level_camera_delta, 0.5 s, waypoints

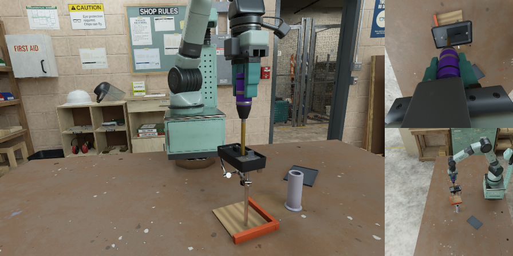R 120 37 483, 0 100 0, -36 0 93, 36. Camera 391, -1 24 97, 100 4 0

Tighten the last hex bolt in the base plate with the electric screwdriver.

R500491501500496500490
